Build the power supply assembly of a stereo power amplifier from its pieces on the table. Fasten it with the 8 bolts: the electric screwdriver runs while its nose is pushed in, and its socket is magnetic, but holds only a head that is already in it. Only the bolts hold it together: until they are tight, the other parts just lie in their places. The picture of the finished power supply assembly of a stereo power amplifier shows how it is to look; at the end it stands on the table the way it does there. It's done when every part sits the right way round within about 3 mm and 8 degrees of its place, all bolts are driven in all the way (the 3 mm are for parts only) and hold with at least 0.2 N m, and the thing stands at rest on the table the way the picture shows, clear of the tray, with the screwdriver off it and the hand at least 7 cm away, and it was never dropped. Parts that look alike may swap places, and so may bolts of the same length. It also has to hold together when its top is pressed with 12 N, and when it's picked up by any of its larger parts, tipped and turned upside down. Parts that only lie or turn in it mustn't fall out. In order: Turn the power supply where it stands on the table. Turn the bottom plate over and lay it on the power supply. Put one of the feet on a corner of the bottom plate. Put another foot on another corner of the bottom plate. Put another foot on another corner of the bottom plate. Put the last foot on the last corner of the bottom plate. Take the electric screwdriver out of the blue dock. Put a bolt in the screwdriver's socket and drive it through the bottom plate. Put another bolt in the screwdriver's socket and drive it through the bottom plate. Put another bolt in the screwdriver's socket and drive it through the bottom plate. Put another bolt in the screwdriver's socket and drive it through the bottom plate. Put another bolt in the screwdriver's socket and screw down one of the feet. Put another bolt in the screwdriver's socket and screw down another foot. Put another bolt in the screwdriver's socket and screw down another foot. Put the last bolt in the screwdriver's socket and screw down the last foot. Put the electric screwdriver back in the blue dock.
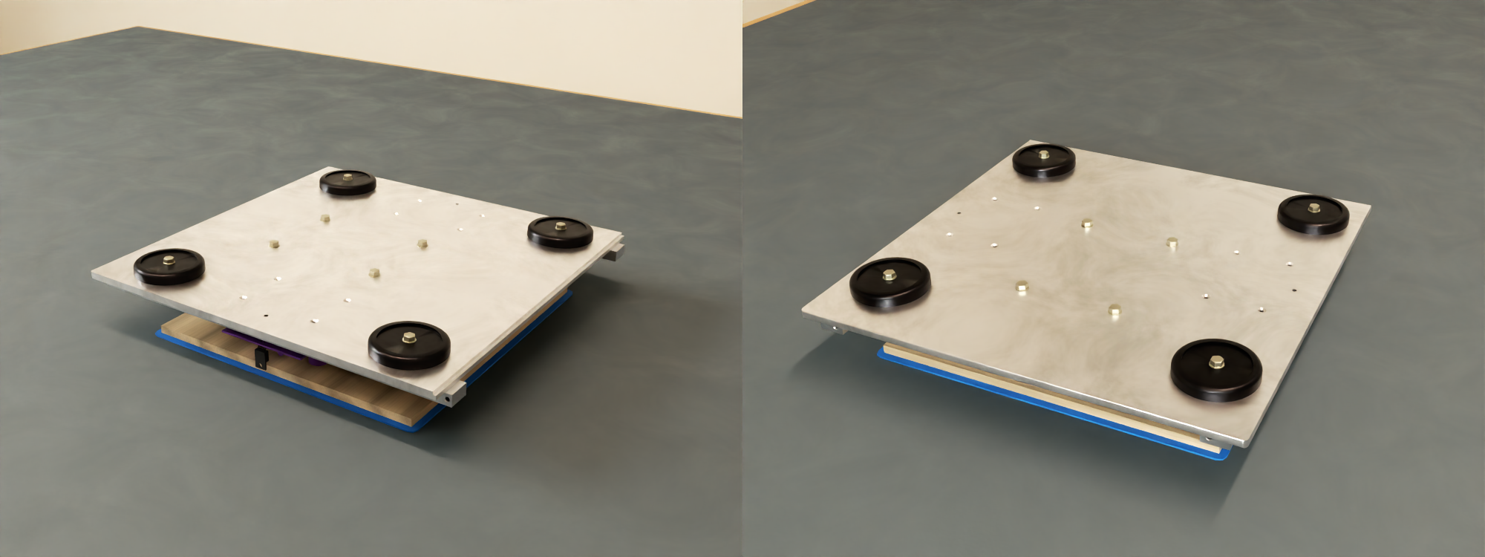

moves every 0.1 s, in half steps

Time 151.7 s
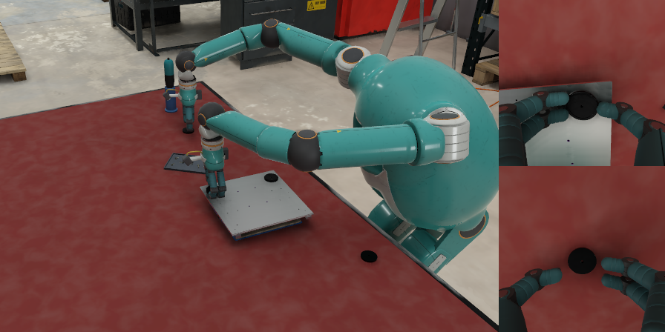C531 R451723684501600499487501599047t500467629i512531631m488532631e520646702 L478718575500600501471499596033t500527630i512477630m488476631e534656525

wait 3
Lt500494498i500506497m500506497
Lt500498499i500503499m500503499
Lt500501500i500499500m500499500
Lt500502500i500498500m500498500
Lt500503500i500496500m500496500
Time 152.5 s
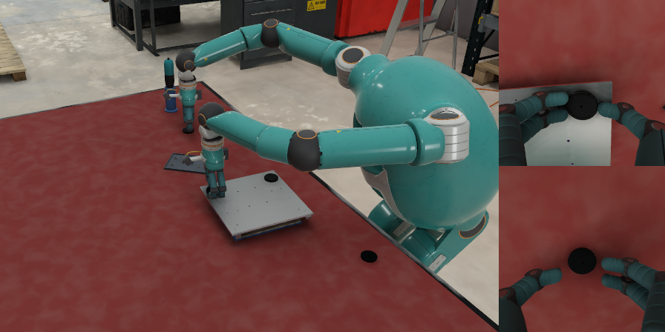C531 R451723684501600499487501599047t500467629i512531631m488532631e520646702 L478718575501600501471499596036t500528630i512475630m488475630e534656525

Lt500504500i500495500m500495500
Lt500504500i500494500m500494500
hold
Li500497500
hold
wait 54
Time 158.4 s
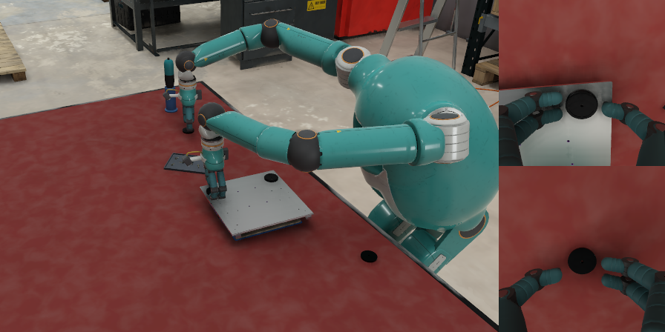C531 R451723684501600499487501599047t500467629i512531631m488532631e520646702 L478718575500600501471499596047t500533630i512469630m488469631e534656525

R497506500
R494516500
R494522500
R497522500
R500518500
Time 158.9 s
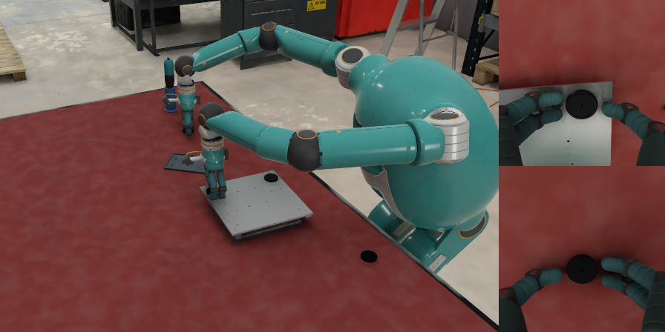C531 R450728684501600499487501599047t500467629i512531631m488532631e519648701 L478718575500600501471499596047t500533630i512469630m488469631e534656525

R500514500
R500508500t500504500i500495500m500495500
hold
Ri500495500
Rt500505500i500495500m500495500
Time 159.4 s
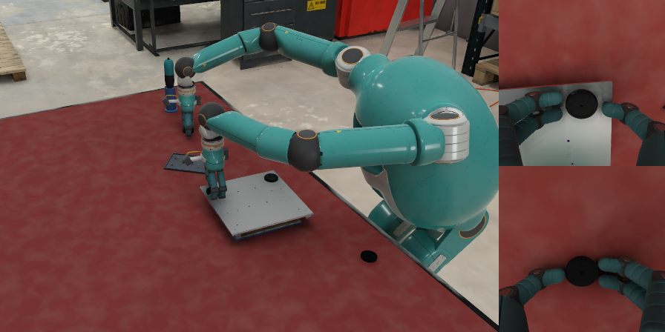C531 R450729684500600500487500599040t500471629i512527630m488528630e519648701 L478718575500600501471499596047t500533630i512469630m488469631e534656525

R501504499t500505500i500495500m500495500
R501502499
R501502499500500500500t500498500i500500501m500500501
Rt500501499i500498500m500499500
Rt500504498i500496499m500496499
Rt500507497i500495498m500495498
Rt500506498
Rt500504499m500496499
hold
Rt500504499
hold
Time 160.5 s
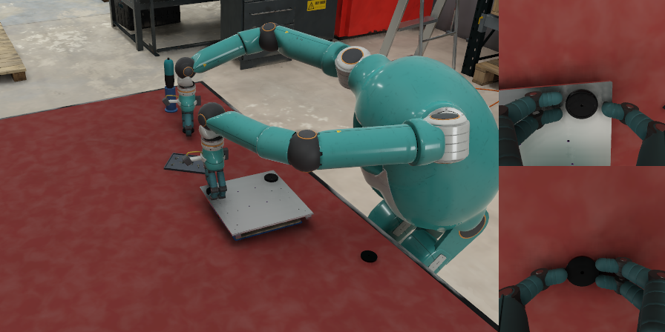C531 R450729684500600500487500599033t500474629i512524630m488524630e519648701 L478718575500600501471499596047t500533630i512469630m488469631e534656525

Re508536512
Le500498503
Ri500496499e504512504
Rt500503500m500497500
Rt500504499i500497500m500496499
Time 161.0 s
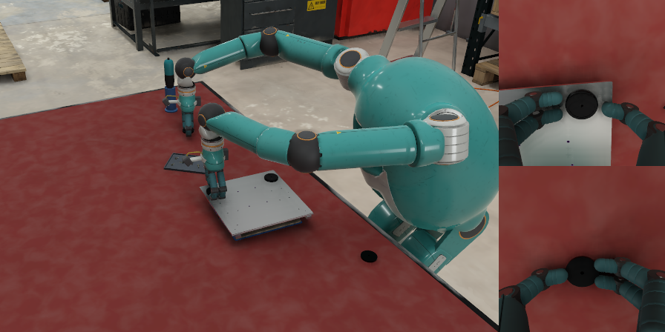C531 R450729684500600500487500599030t500475628i512522629m488522629e520653702 L478719574501600501471499596047t500533630i512469630m488469630e534657525

Rm500498500 L497496500
Rt500504499i500497500
Rm500497499
Rt500505499i500496500m500496499
Rt500506498
Ri500495499m500496499
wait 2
Rm500496498
R500498500 L499496501
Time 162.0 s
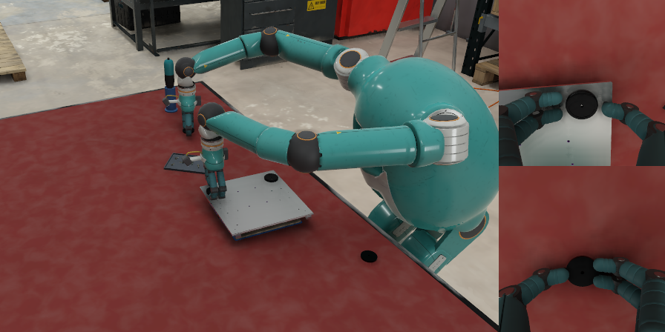C531 R450729683500600500487500599028t500476629i512521630m488521630e520653702 L478718574500600501471499596047t500533630i512469630m488469630e534657525

R500490500 L500490503
R503476494494500500500t500507497 L500476506506492500500
R506458483486498497500t500504499i500497500m500497500 L502456511515482502500
R512446469473496492500m500498500 L502444520528470501500
R519438453461496487500 L500440530541456500500
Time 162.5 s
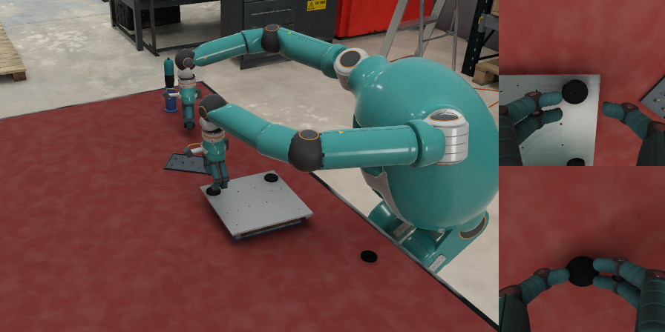C531 R452720679503599489486512598028t500476630i512521630m488521631e521650704 L478709578499599513458488590047t500533630i512469630m488469630e535654521

R523438443454496486500 L499442534551446496500
R525442436448496485500 L500446535555444492500
R524444434445496485500 L502452537558446486500
R522448436445496485500 L502456537560450482500
R522454436445496485500 L500464535560454477500
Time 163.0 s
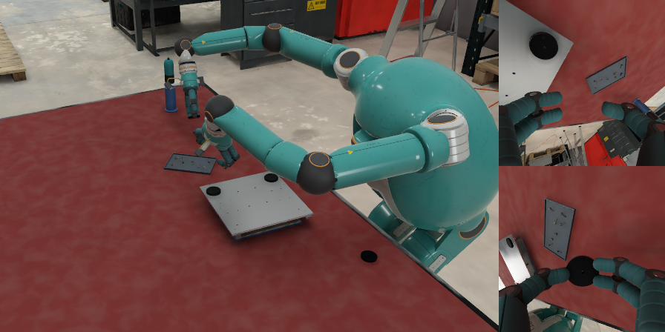C531 R458704661517581444487558581028t500476630i512521631m488521631e522650705 L478694589489581558420459543047t500533630i512469630m488469630e539661506

R522458436445496485500 L499470537562456472500
R522464436445496485500 L500476538562462467500e525560482
R523468437445496488500 L501482540564466463500
R526474434445498488500 L500488541564472463500
R526482432444498487500 L500498541558478462500
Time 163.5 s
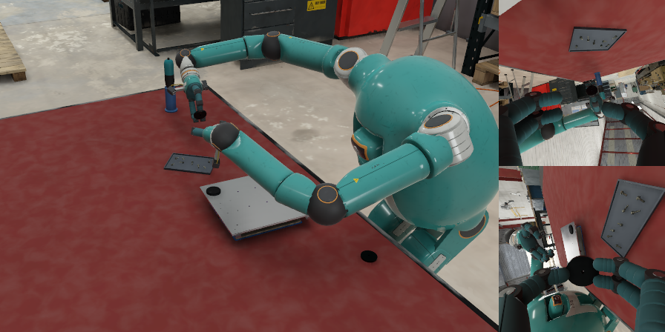C531 R464693644526546415493589545028t500476630i512521631m488521631e523658705 L478687599483545588403476494047t500533630i512469630m488469630e545679502

R525484430444498487500m500497498 L497498541548484469500
R528488430445500488500 L496504539533490480500
R528492430445500488500 L496506537517496489500
R525496436448500488500 L493506534507498496500
R520500446458502490500 L493506528
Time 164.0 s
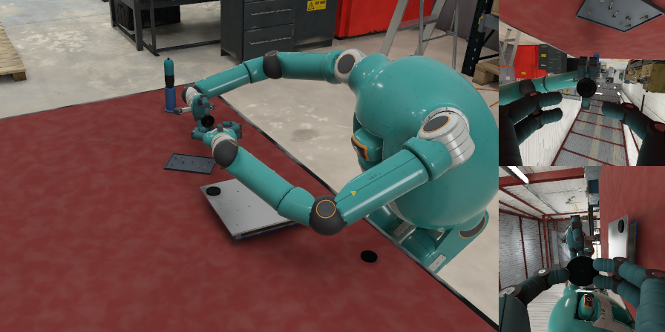C531 R471689625529494405504600495028t500476630i512521631m488521631e523675702 L477686610480519596402502479047t500533630i512469630m488469630e547689510

R515500464470502495500e500538486 L494504520
R511500479483500497500 L495502510
R505502490493500498500
L500500500
R500500500
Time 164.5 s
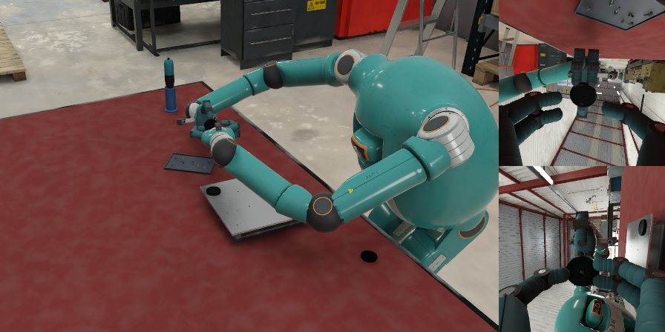C531 R474688618528474408508596475028t500476630i512521631m488521630e524681700 L475687613480519596402502479047t500533630i512469630m488469630e546689513

hold
hold
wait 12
L498502507497500500500
L497506514494500500500
L494506520494498500500
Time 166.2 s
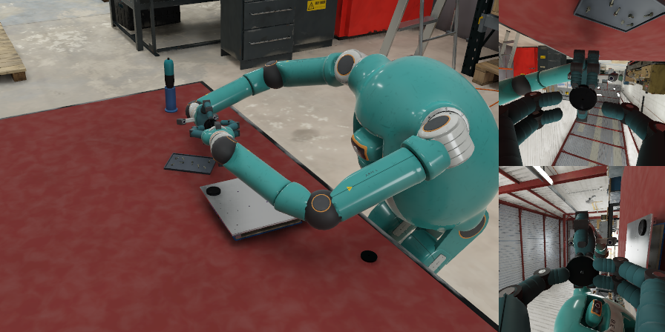C531 R474688618528474408507597475028t500476630i512521631m488521630e524681700 L475688615480521596402501479047t500533630i512469630m488469630e545688513

L494508522494498500500
L495506521496500498500
L495504515
L497502508
L500500503
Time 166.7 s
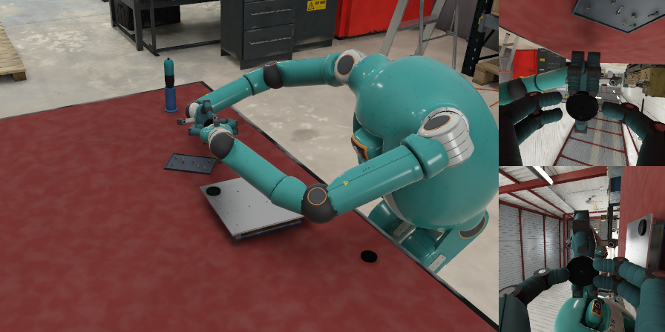C531 R474688618528474408507597475028t500476630i512521631m488521630e524681700 L474689619480523595402502479047t500533630i512469630m488469630e543687517

hold
Lt500499500i500501500m500502500
Lt500496500i500505500m500505500
hold
Lt500495500i500505500m500505500
Lt500495500i500505500m500505500
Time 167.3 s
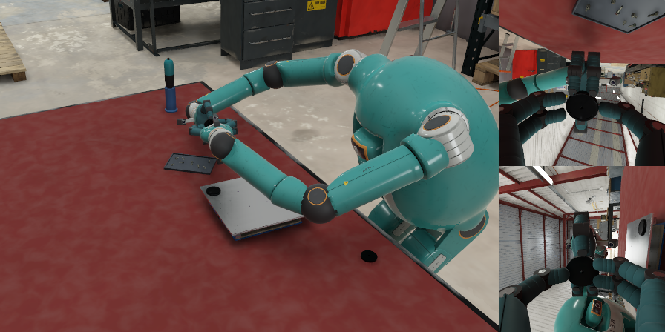C531 R474688618528474408507597475028t500476630i512521631m488521630e524681700 L474689619479523595402502478038t500528630i512474630m488474630e543686517

Rm500498499 Li500505500m500505500
Lt500501499i500505500m500505500
Lt500502499i500505500m500499500
Lt500499498i500501499m500501499
Lt500494498i500502499m500503499
Lt500491498i500504498m500506498
hold
Rt500503498 Lt500492498i500506498m500508498
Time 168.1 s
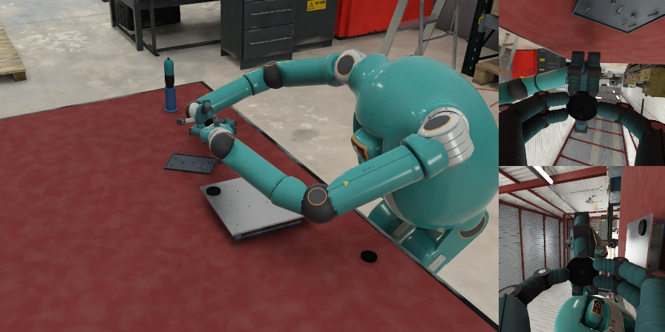C531 R474688618528474408507597475028t500476630i512521631m488521630e524681700 L474689619479523595402501479033t500526629i512477631m488476631e543687517

Lt500493498i500507497m500508497
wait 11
Ri500496498
hold
hold
hold
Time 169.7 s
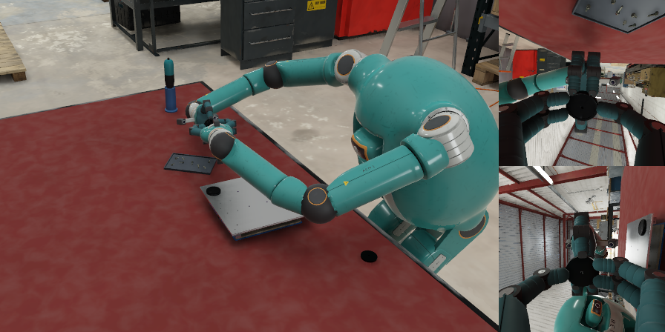C531 R474688618528474408507597475028t500476630i512521630m488521630e524681700 L474689619479523595402502479033t500526629i512477631m488476631e543687517

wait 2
Rt500503499i500497499 Lt500494498
Rt500501500i500499500m500499500
Rt500499500i500501500m500501500
Rt500498500i500502500m500502500
Rt500496500i500504500m500504500
Rt500495500i500505500m500505500 Lm500508496
Rt500490501i500511500m500511500
Rt500494500i500511500m500512500
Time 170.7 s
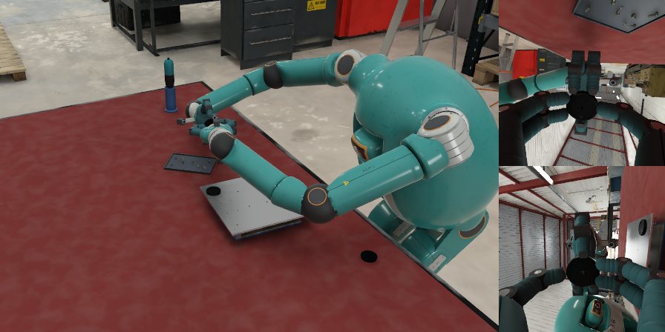C531 R474688618528474408507597475038t500470630i512526630m488525630e524681700 L474689619479523595402502479033t500527629i512477631m488476631e543687517

Ri500508500
Ri500502500m500503500
Ri500499500m500499501
R498502507t500501500
R495506518 Li500507496
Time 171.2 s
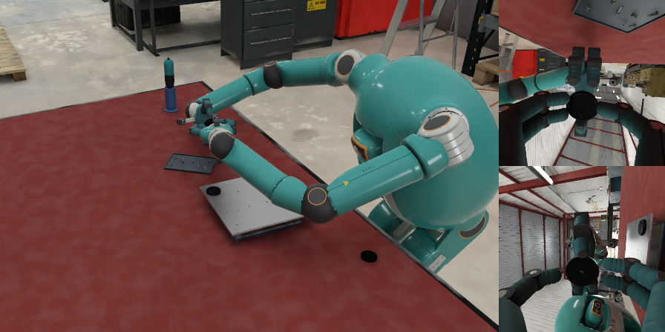C531 R474688618528474408507597475049t500467629i512532630m488533631e524681700 L474689619479523595402502478033t500527629i512477631m488476631e543687517

R492508529i500499500m500499500 Lt500494499
R490510536503500500500 L500500494499500501500
R494508538511500503500 L504498480494502505500i500507497
R503506535522498506500 L508496462485504511500t500493498
R516502529538498511500 L515496437471508519500t500492497
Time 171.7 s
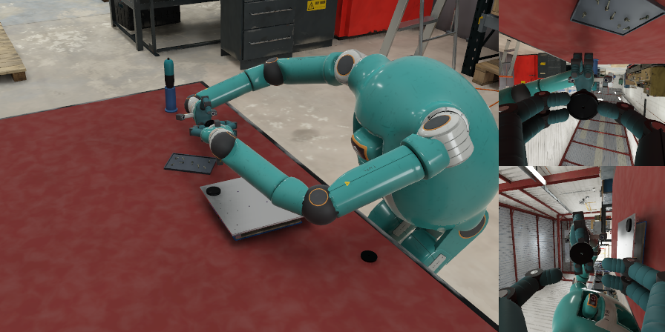C531 R473691627528480406506598481047t500468629i512532630m488532631e525677702 L474689616480526594402498479033t500528631i512478630m488477630e544685513

R526496522550500516500 L520498419461514526500
R533494518559500519500 L522502412452520531500
R536494515560500518500 L523506410448524532500
R536494515560500518500 L523508410447528531500
R536496515560500521500 L523514410448532526500
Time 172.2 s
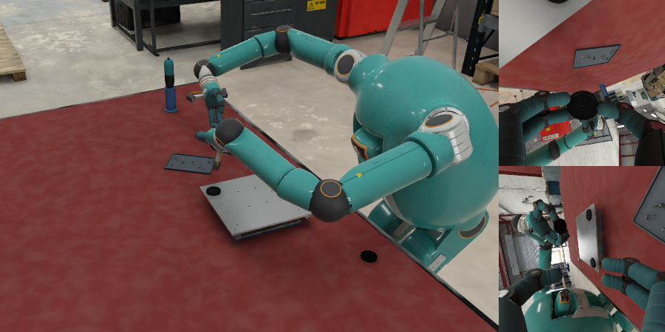C531 R482691633527538411490593536047t500468629i512532630m488532631e533652714 L481691591483561577407465508033t500527630i512478630m488477630e546669497

R536496513560500521500 L523518413450536525500
R538496511560498518500 L526520416450538522500
R538496511560498518500 L526522416451540518500
R536498510560500518500 L524524415451542515500
R538500508560500518500 L523528413453542511500
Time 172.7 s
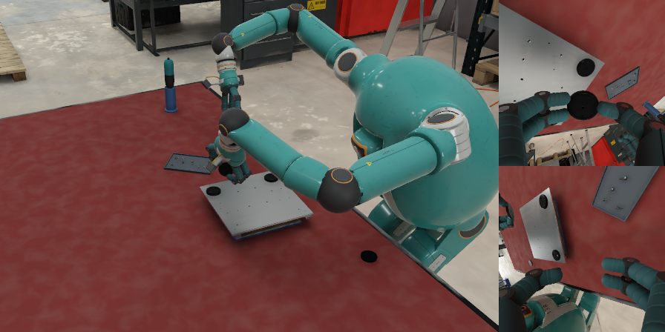C531 R492692636516584448476555580047t500468629i512532630m488532631e539636716 L488698566491588546427462557033t500527630i512478630m488477630e548658489

R538504508560500518500 L521530417456544508500
R535504508557500518500 L521534420456546506500
R531504510552500515500e458516476 L520536424458544501500
R521502508538500511500 L515538431463538499500
R511500503524500508500 L513538441469532499500
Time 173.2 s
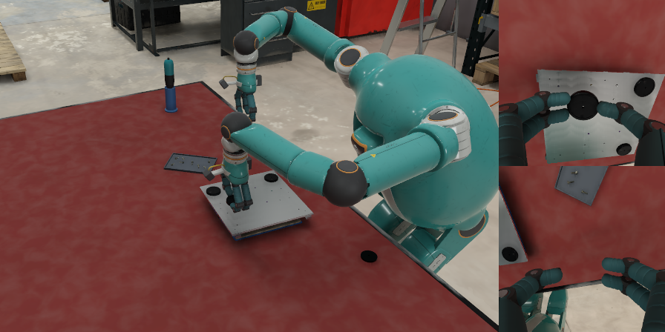C531 R501693640503600491471509595047t500468629i512532630m488532631e532638711 L493706545498599514457486589033t500527630i512478630m488477630e550653487

R506502503513500505500 L511540462479522498500
L506532483490512498500
L504526496496506498500i500506498
L503516500
L499508501
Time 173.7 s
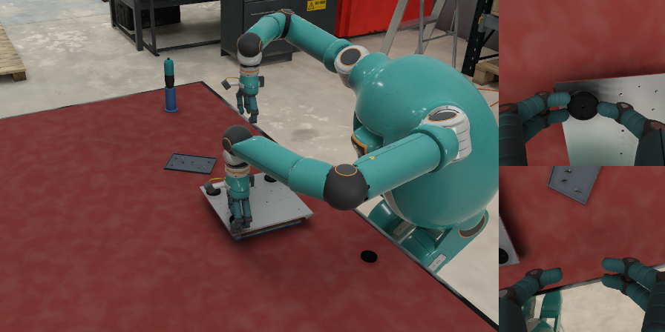C531 R501693640500600500471500596047t500468629i512532630m488532631e530639710 L495715538500600501471499596033t500527630i512478630m488477630e550655487

hold
L500500500
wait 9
Lm500507498
hold
hold
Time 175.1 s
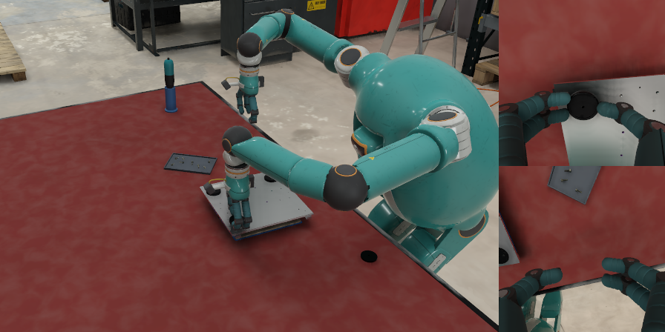C531 R501693640500600499471501596047t500468629i512532630m488532631e530639710 L495716538500600501471499596033t500527630i512478630m488477630e550655487

Lm500507497
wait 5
L500502497
L502506493
L502510493
L501510499
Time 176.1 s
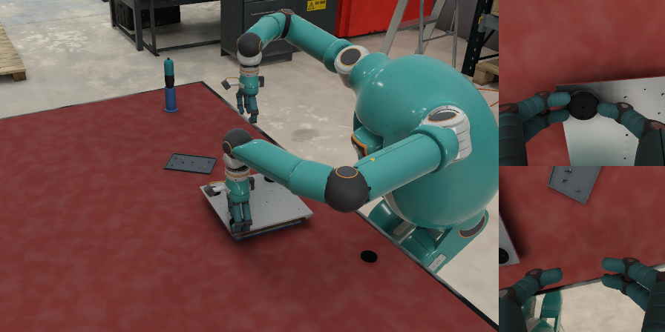C531 R501693640500600499471501596047t500468629i512532630m488532631e530639710 L495717536500600501471499596033t500527630i512478630m488477631e551656486

L500508500
hold
L500502500
hold
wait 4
Le501512499
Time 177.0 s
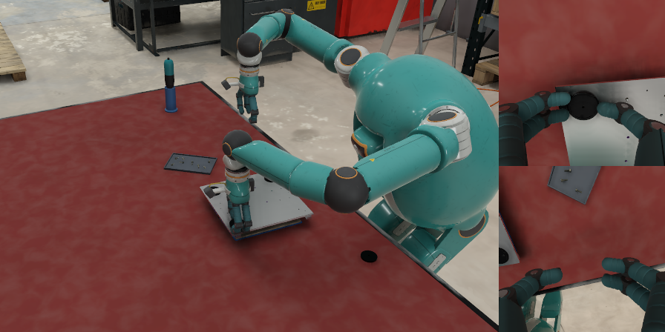C531 R501693640500600499471501596047t500468629i512532630m488532631e530639710 L495718537500600501471499596033t500527631i512478630m488477630e551656486

Lt500494497i500504498m500505498
Lt500498499i500502499m500502499
Lt500501500i500499500m500499500
Lt500503500i500497500m500497500
Lt500504500i500496500m500496500
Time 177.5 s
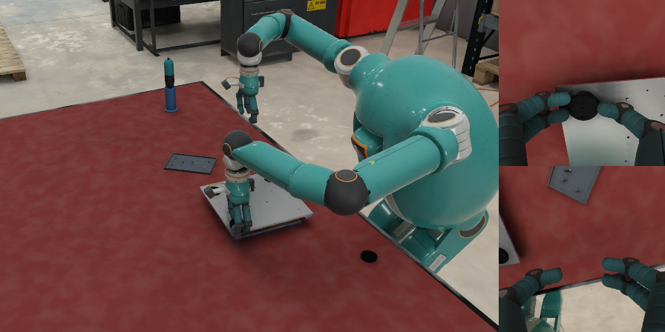C531 R501693640500600499471501596047t500468629i512532630m488532631e530640710 L495718537500600501471499596033t500527630i512478630m488477630e551658486

Lt500505500i500495500m500495500
Lt500505500i500492500m500493500
Lt500503499
Lt500501499
hold
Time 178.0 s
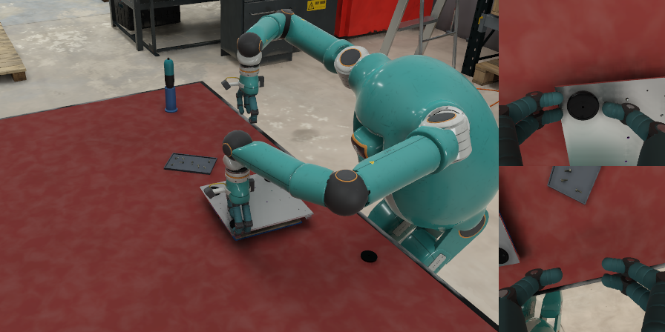C531 R501693640500600499471501596047t500468629i512532630m488532631e530640710 L495718537500600501471499596047t500533629i512469630m488469630e551658486

hold
hold
hold
Lt500499500
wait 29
R501496499 L501494499
R501490499501500499500 L503484497
R499492499 L512472489
R497498497 L523462481
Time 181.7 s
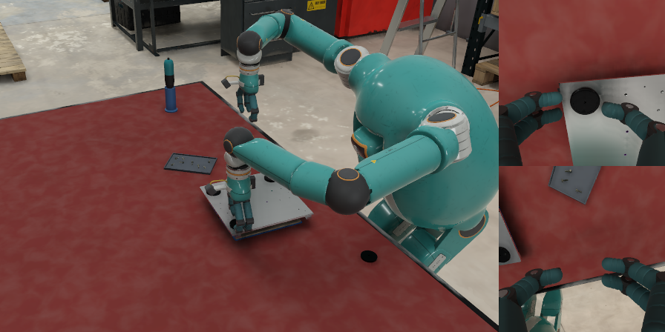C531 R501692640501600500471500596047t500468629i512532630m488532631e529640709 L496715536500600501471499596047t500532629i512469630m488469630e552656485

R497506497 L539458469
R497510497 L554458458
R499508499 L563460450
L564460448
L567464449
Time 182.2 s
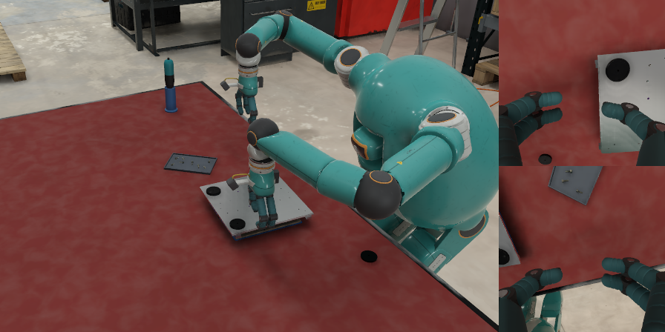C531 R501693640501600500471500596047t500468629i512532630m488532631e528641709 L511703524499600501471499596047t500532629i512469630m488469630e565649472

L570466446
L570470443499498499500
L570476443
L570480443
L570486443
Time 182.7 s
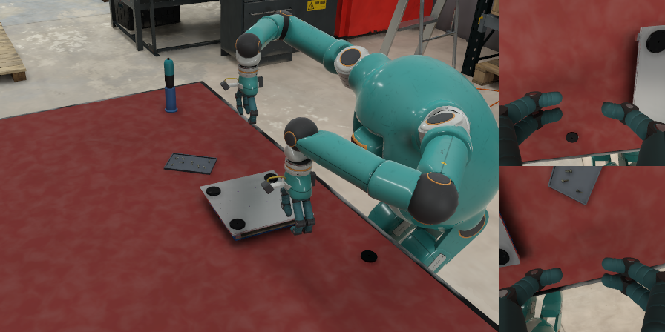C531 R501693640501600500471500596047t500468629i512532630m488532631e528641709 L530695508499600500470500595047t500532629i512469630m488469630e587642460

L566488447
L560490453
L545494463
L528496477
R500502500 L513498491
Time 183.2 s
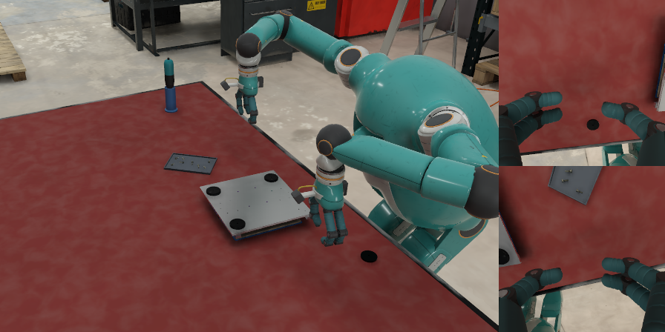C531 R501693640501600500471500596047t500468629i512532630m488532631e528641709 L544693497500600500470500596047t500532629i512469630m488469630e607636456

hold
L499500499
hold
hold
B499501502
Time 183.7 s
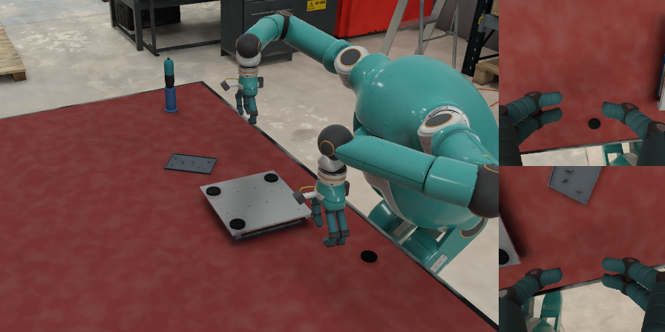C531 R501693640501600500471500596047t500468629i512532630m488532631e528641709 L545693496500600500470500596047t500532629i512469630m488469630e608636456

L500500500 B494503512
B487507529
B480511545
B476513553
B476512551
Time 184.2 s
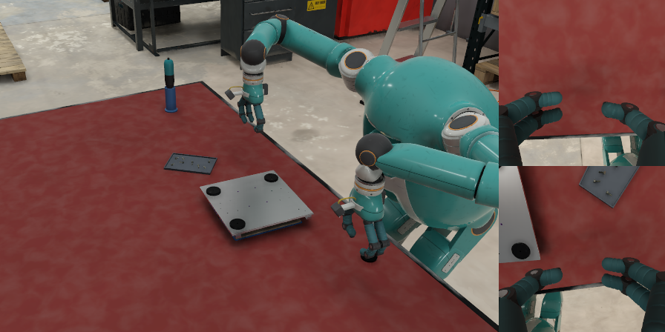C531 R506693623501600500459500591047t500468629i512532630m488532631e524641695 L567693486500600500459500591047t500532629i512469630m488469630e634636454

B482509539
B491505521
hold
hold
hold
